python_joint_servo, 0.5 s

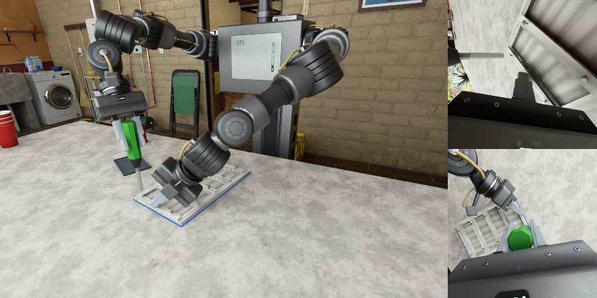R joints 102 1 -115 45 -53 36 76, 715 -25 179, 14 42 -90, 95 -31 0, 31. L joints 85 11 -122 54 -14 27 -6, 718 26 31, 23 -67 -70, -22 67 -71, 0. Torso joints 654. Base. Camera 1031 457 388, -75 -52 -40, -56 83 -3
right.servo_j([1.784, 0.026, -2.004, 0.794, -0.916, 0.623, 1.333])
right.gripper.move(0.031)
left.servo_j([1.488, 0.197, -2.121, 0.934, -0.238, 0.474, -0.112])
left.gripper.move(0.000)
torso.move(0.654)
base.move(0.000, 0.000, 0.000)

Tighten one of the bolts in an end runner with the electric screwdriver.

right.servo_j([1.759, 0.026, -2.003, 0.792, -0.904, 0.606, 1.328])
right.gripper.move(0.000)
left.servo_j([1.481, 0.189, -2.125, 0.921, -0.243, 0.475, -0.110])
